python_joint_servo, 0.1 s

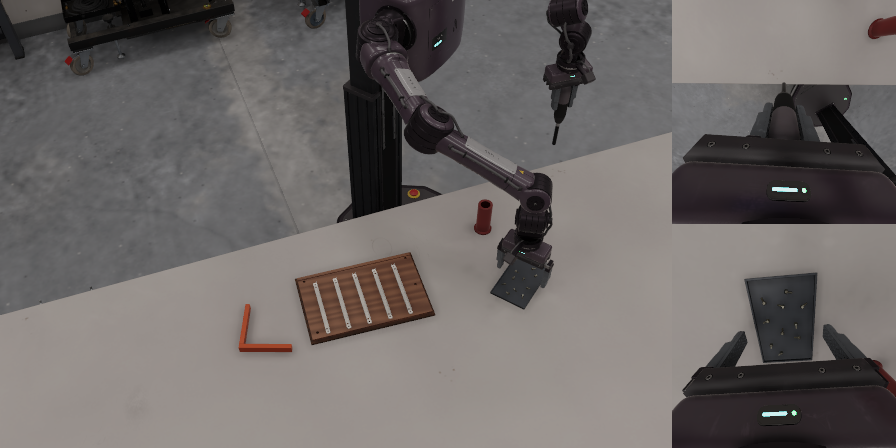R joints 82 35 -112 55 -64 10 21, 588 -326 801, 1 1 -100, -100 -4 -1, 110. L joints 119 22 -114 102 -72 23 128, 465 70 1026, 0 0 -100, -65 -76 0, 32. Torso joints 745. Base. Camera 1000 -1469 2324, -45 49 -75, 79 61 -7
right.servo_j([1.439, 0.603, -1.960, 0.952, -1.118, 0.172, 0.367])
right.gripper.move(0.110)
left.servo_j([2.079, 0.383, -1.985, 1.788, -1.263, 0.407, 2.243])
left.gripper.move(0.032)
torso.move(0.745)
base.move(0.000, 0.000, 0.000)

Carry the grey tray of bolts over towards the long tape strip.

right.servo_j([1.405, 0.581, -1.962, 0.908, -1.094, 0.176, 0.360])
left.servo_j([2.081, 0.385, -1.984, 1.790, -1.264, 0.409, 2.243])
left.gripper.move(0.000)
base.move(0.000, 0.000, 0.001)
